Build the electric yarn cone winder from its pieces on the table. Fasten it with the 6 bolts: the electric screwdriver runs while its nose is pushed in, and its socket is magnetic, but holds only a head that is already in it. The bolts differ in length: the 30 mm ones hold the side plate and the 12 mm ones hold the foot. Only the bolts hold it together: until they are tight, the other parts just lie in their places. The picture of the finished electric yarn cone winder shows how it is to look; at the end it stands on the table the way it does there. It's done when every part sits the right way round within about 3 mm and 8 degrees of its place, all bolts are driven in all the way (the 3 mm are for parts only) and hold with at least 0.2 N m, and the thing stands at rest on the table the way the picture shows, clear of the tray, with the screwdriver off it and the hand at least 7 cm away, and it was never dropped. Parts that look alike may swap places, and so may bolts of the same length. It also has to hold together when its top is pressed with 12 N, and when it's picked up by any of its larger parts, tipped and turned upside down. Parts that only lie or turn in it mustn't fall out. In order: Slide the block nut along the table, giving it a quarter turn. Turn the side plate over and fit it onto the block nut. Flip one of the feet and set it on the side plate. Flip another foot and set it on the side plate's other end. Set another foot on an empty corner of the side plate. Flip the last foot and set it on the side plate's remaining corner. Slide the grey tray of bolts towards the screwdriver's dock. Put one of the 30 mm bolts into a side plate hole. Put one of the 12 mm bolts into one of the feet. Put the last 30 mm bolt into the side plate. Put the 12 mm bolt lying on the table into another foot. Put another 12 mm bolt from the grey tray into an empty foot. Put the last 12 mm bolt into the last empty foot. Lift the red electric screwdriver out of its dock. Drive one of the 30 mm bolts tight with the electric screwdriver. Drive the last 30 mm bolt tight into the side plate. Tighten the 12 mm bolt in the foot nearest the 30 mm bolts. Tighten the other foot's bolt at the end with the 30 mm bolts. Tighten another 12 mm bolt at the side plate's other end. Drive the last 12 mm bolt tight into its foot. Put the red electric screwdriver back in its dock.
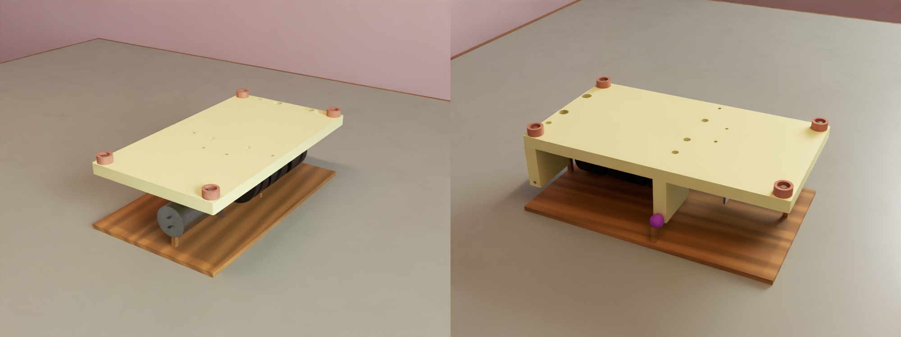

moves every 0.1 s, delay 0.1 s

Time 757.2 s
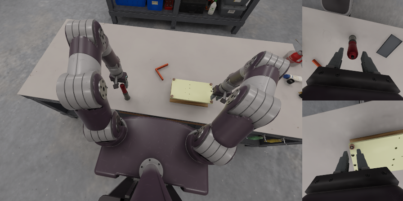C566 R612700340499600499401499516027e593582312 L453687357500600499401500516055e455567327

L499526499
L499520499
L499513499
L500506499
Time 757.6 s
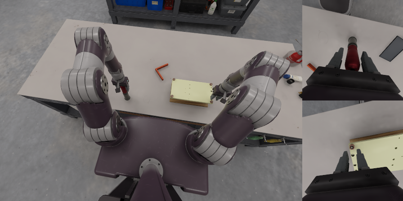C566 R612700340499600499401499516027e593582312 L453698357500600499401500516055e455575332

hold
hold
L499499499
L499499499500500500460
